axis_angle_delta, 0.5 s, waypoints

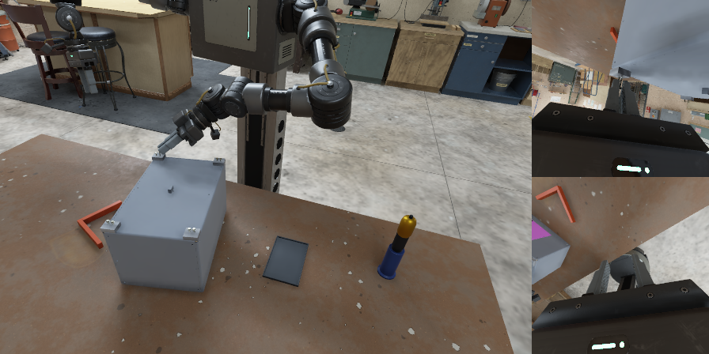R 469 -333 284, 11 21 -97, -19 -96 -23, 39. L 538 52 220, 62 -52 -59, 63 77 -1, 6. Base. Camera 1058 660 678, -72 -38 -58, -50 87 5

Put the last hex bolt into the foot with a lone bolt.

left position: 0.0 0.0 -0.4; rotation: -1.00 -0.04 -0.09 0.1; gripper: 0.0
base: 0.0 0.0 0.0
